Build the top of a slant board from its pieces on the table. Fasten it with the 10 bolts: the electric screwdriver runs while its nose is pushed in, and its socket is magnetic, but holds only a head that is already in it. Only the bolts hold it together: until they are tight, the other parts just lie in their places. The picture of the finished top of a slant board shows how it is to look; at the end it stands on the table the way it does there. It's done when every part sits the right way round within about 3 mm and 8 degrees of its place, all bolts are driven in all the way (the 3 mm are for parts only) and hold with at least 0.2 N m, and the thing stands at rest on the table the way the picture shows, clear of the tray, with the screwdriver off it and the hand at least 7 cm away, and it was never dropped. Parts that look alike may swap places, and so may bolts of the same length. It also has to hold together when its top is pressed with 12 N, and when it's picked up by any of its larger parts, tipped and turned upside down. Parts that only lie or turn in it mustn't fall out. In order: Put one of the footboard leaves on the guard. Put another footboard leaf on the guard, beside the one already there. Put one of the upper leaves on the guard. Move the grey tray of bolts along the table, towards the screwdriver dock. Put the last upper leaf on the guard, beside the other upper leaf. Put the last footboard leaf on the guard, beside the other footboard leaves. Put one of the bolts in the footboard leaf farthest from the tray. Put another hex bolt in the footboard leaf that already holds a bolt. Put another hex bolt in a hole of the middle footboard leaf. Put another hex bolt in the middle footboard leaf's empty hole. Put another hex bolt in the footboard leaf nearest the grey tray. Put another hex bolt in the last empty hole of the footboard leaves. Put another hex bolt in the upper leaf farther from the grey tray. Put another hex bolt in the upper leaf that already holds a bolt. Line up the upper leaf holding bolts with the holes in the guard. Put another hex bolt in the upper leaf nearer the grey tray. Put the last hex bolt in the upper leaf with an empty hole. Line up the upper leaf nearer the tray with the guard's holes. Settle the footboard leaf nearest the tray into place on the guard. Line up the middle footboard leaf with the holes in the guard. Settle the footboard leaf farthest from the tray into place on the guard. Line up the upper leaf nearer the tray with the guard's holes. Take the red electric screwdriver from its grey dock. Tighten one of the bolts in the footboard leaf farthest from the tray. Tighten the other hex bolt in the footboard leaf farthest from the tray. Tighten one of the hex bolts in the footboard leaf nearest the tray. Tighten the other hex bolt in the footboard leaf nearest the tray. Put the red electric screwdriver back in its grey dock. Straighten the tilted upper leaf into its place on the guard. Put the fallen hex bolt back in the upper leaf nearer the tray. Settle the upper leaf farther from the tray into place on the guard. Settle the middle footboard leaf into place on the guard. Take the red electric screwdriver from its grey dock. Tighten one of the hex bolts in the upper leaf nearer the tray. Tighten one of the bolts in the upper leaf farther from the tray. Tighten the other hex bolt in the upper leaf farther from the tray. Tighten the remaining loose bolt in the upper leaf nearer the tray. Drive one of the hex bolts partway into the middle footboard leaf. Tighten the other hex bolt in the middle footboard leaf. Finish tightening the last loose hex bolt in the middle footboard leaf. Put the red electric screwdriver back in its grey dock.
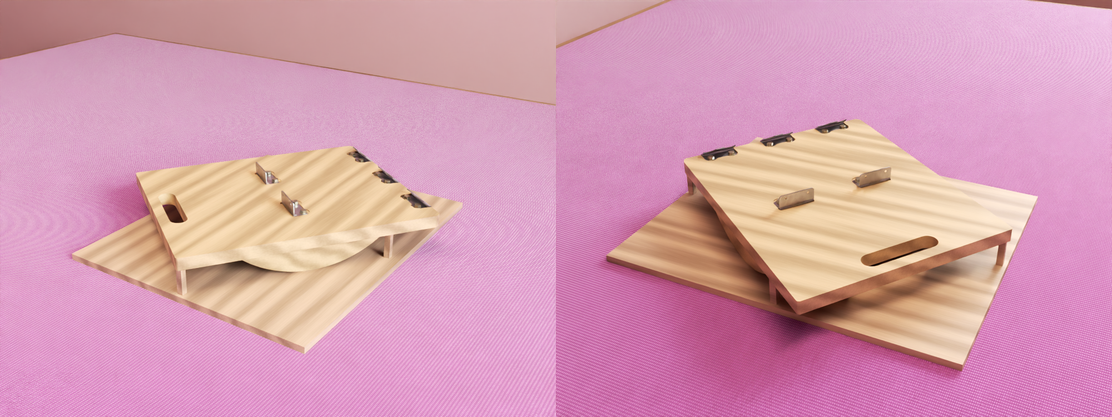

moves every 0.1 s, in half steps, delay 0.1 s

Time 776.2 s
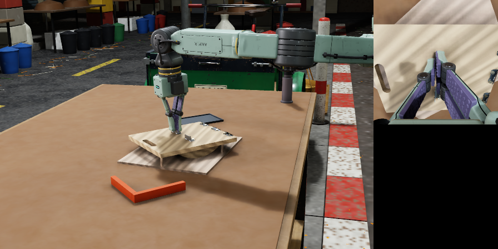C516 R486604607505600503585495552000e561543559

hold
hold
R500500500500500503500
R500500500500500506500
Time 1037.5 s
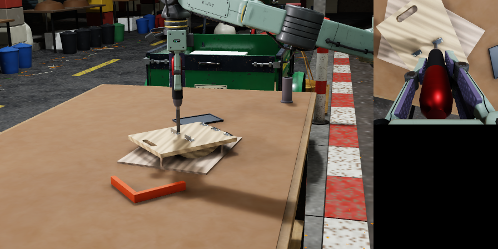C516 R489572606500600500496500600030e563531559

hold
hold
hold
hold
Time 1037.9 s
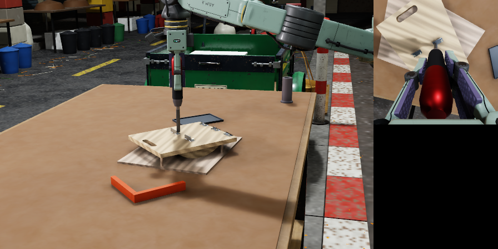C516 R489572607500600500496500600030e563531559

hold
hold
R499504501
R499498501
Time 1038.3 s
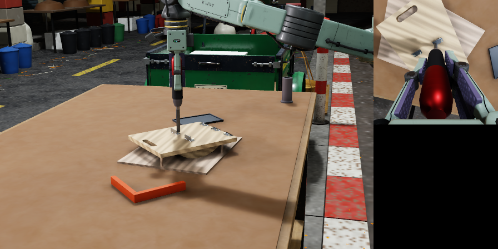C516 R489572606500600500496500600030e563531559

R499496501
R500496500
R500496500
R500494500
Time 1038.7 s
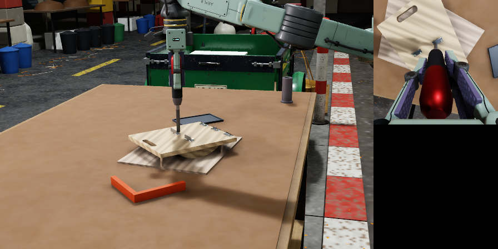C516 R489572607501600500496500600030e563531560

hold
R500498500
R500502500
hold
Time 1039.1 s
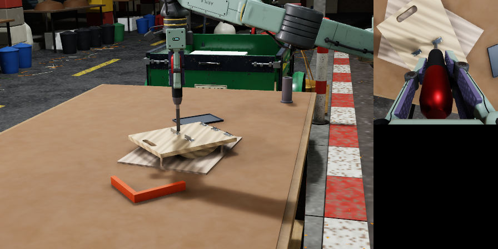C516 R489571607501600500496500600030e563530559

R501502499
hold
R503502497
R503502500
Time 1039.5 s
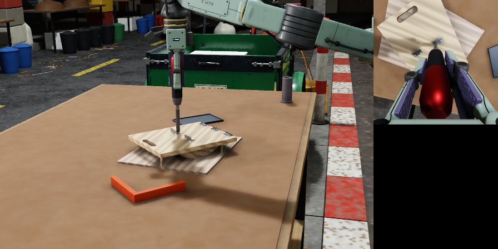C516 R489571606500600500496500600030e563531559

R504504501
R503504503
R501504501
R500506500
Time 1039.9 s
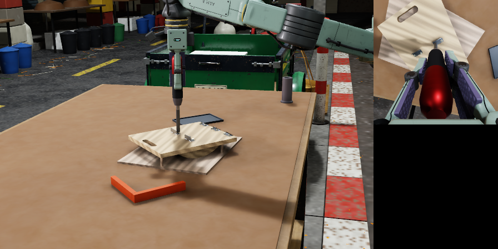C516 R490572606499600499496501600030e564531558

R501508499
R500510500
R501510501
R501510501
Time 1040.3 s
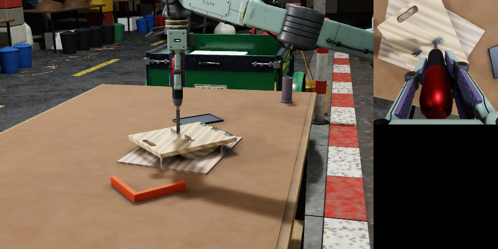C516 R490572606499600500496500600030e564531558

hold
hold
hold
hold
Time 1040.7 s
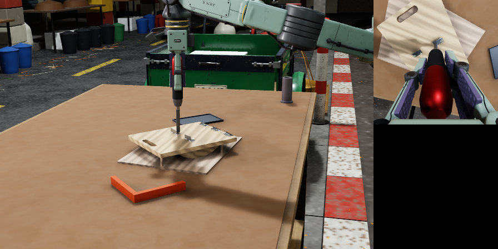C516 R490572606499600500496500600030e564531558

hold
hold
hold
hold
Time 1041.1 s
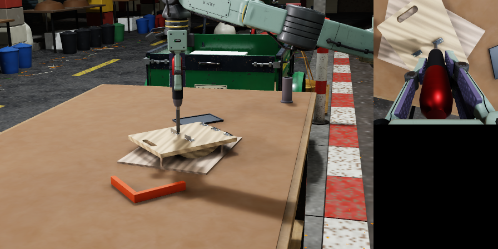C516 R490572606499600500496500600030e564531558

hold
hold
R500506500
R497502500
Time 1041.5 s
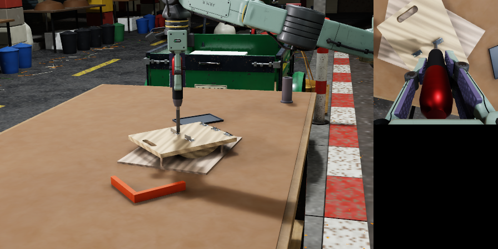C516 R490572606499600500496500600030e564531558

R496500499
R496500499
R497498500
R499498501
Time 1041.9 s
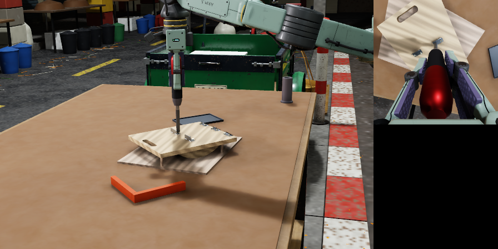C516 R489572606501600500496500600030e563531559

R499494501
R500488500
R500484500
R500480500
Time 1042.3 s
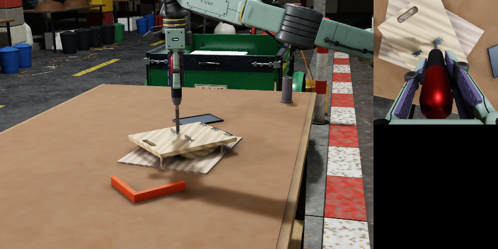C516 R489571606501600500496500600030e563530560

R499478501
hold
hold
hold
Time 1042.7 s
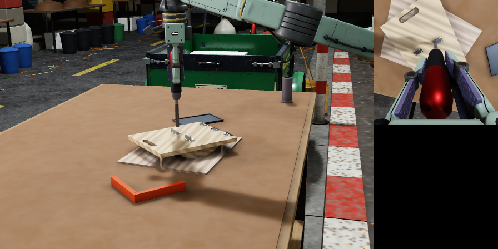C516 R489567606501600500496500600030e563529561

hold
hold
hold
hold
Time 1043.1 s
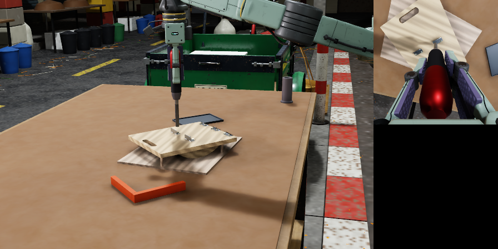C516 R489567606501600500496500600030e563529561

hold
hold
hold
hold
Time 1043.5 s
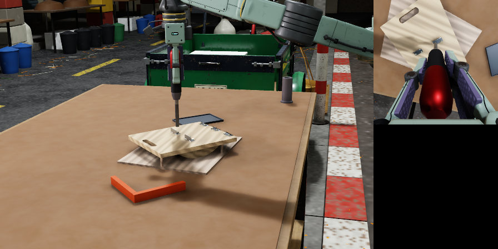C516 R489567606501600500496500600030e563529561

hold
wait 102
R503498500
R513496507
R522496512
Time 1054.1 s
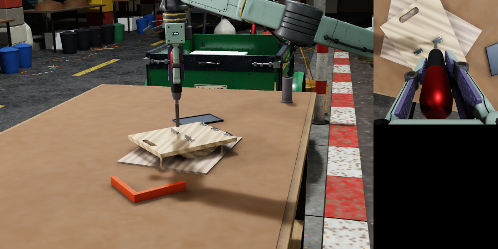C516 R489568606501600500496500600030e563529561

R527496513
R524496510
R514498506
hold
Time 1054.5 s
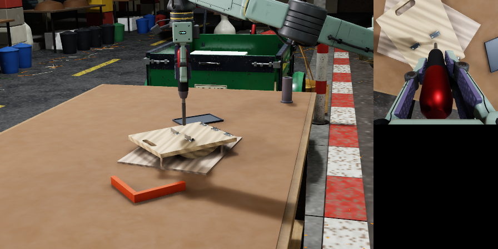C516 R494567609500600500496500600030e565528558

hold
hold
hold
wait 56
R483498488501500496500
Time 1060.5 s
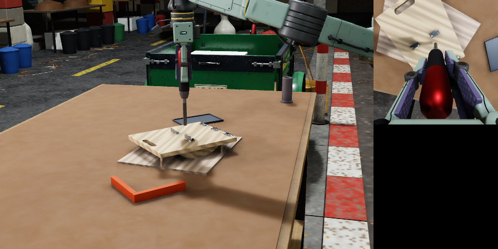C516 R494567609501600500496500600030e565528558

R455498474506500489500
R437506464510500485500
R435520465510500485500
R458526474506500492500
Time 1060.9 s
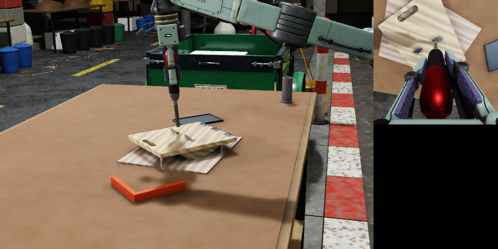C516 R485568603510599505496495600030e561530565

R483528488
R497520497
R501514499500500500500
R503504500
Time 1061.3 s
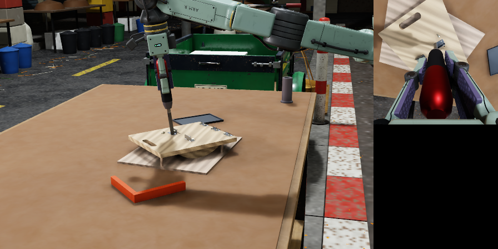C516 R481573601512599507496493600030e557533570

R504504501
hold
R504502501
R503504500
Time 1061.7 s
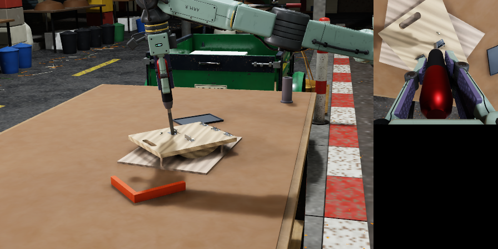C516 R481573601511599507496493600030e558533569

R504504499
hold
R503502500
R504502501
